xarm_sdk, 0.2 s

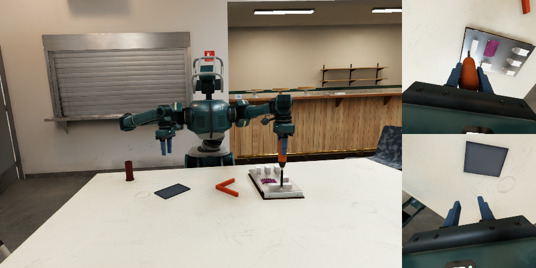R 399 -260 172, 0 0 -100, 87 -49 0, 40. L 618 251 206, 0 0 -100, -100 6 0, 34. Base. Camera 1565 -147 467, -98 6 -18, 6 100 -4
right.set_servo_cartesian([399.5, -259.9, 171.9, 179.7, 0.2, 60.4])
right.set_gripper_position(309)
left.set_servo_cartesian([617.8, 251.3, 205.9, 179.8, -0.2, -93.2])
left.set_gripper_position(263)
base.move(0.0, 0.0, 0.0)

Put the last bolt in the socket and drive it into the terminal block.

right.set_servo_cartesian([399.0, -259.9, 171.8, 179.7, 0.2, 60.4])
left.set_servo_cartesian([615.9, 250.8, 204.3, 179.7, -0.1, -93.2])
left.set_gripper_position(3)
base.move(0.0, -0.2, 0.0)
